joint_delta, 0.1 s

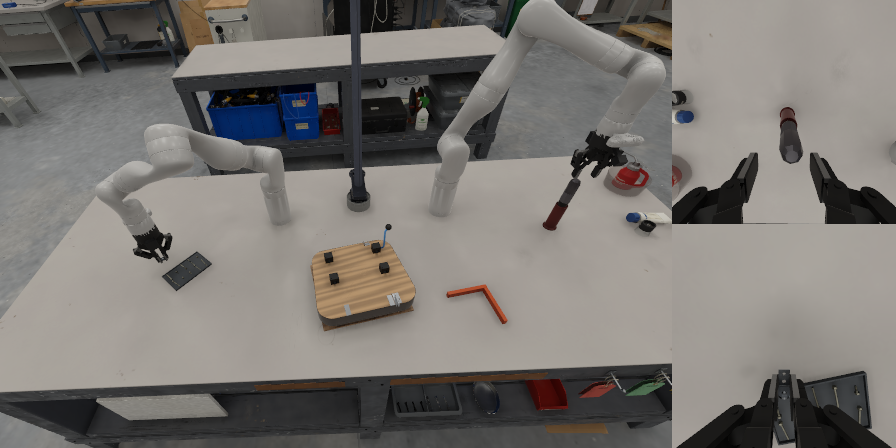R joints -23 53 63 105 -56 59 -35, 288 -727 60, 0 -1 -100, -58 81 -1, 11. L joints -95 21 -33 93 13 70 59, 191 732 261, -1 0 -100, 0 -100 0, 56. Camera 1043 -77 929, -71 -2 -71, 2 100 -5

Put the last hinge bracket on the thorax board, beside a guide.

R508469474522531468624495
